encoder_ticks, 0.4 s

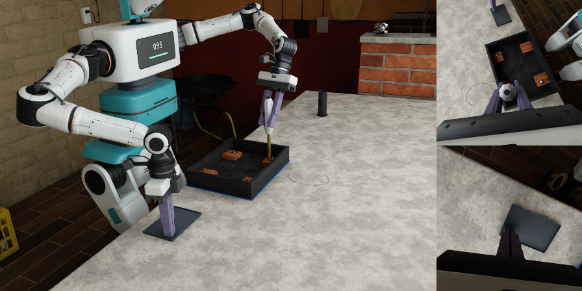R joints 73 69 -92 96 -99 73 -166, 435 -401 15, 0 0 -100, -27 96 0, 2. L joints 106 33 -116 85 -51 62 116, 501 89 163, -9 -42 -90, -98 21 0, 28. Torso joints 341. Base. Camera 1050 -1151 637, -48 80 -38, 87 49 -5
2877,2828,997,3142,926,2873,156,2,3255,2422,726,3013,1471,2750,3366,28,341,0,0,2048

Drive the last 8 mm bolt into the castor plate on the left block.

2876,2826,996,3139,927,2872,155,0,3248,2422,724,3013,1468,2742,3361,0,341,0,0,2048
